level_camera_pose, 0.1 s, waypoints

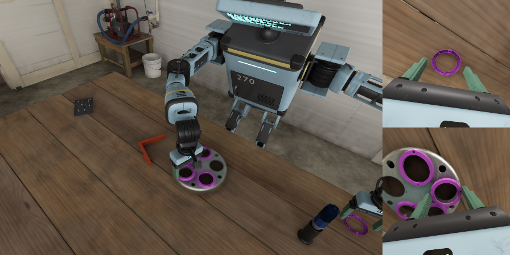R 5 654 487, -1 100 0, -79 0 -61, 74. L 599 684 318, 1 100 0, -92 1 38, 90. Base. Camera 713, 3 67 75, 100 -4 0
R501664372499600500421500439074 L650671330501600500408501538090 B500500500

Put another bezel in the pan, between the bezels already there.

R501665372499600500421500439065 L650672330
